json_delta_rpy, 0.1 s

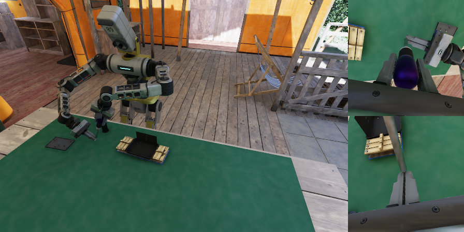R 472 -60 83, -3 81 -58, 100 3 0, 1. L 470 18 230, 1 -42 -91, 9 -91 41, 35. Base. Camera 1111 638 852, -78 -23 -59, -30 95 2

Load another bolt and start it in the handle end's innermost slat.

{"right": {"grip": 0.00}, "left": {"grip": 0.00}}
